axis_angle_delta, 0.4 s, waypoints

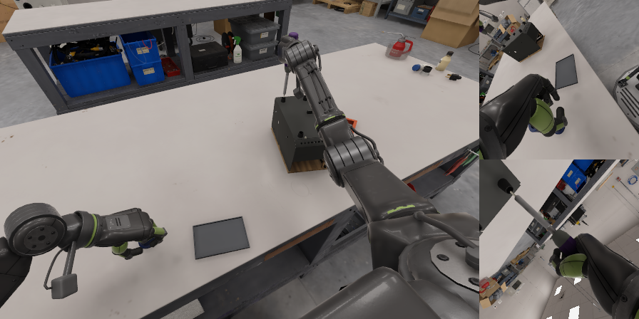R 711 -572 318, 38 -92 -9, 89 39 -25, 0, tips 35 64 103, 20 39 66, 6 37 67, -9 32 64, -23 35 63. L 378 61 92, 0 -4 -100, -10 99 -4, 6, tips 17 -32 106, 18 -62 108, 6 -44 74, -10 -40 66, -21 -39 60. Base. Head -26 46. Camera 96 -37 606, 62 -31 -72, -44 -90 0

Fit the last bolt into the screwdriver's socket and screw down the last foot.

right position: 0.0 0.1 -0.6; rotation: -0.34 0.65 -0.68 0.5; thumb: -0.1 0.1 0.0; index: 0.0 0.8 -0.9; middle: -0.1 0.9 -0.9; ring: -0.1 1.1 -1.2; little: 0.0 0.6 -1.9
left position: -0.1 0.1 0.1; rotation: -0.89 -0.45 0.05 0.1; thumb: 0.0 0.1 0.0; index: 0.0 0.0 0.0; middle: 0.0 0.0 0.0; ring: 0.0 0.0 0.0; little: 0.1 0.0 -0.1
base: 0.0 0.0 0.0
head: 0.1 0.0
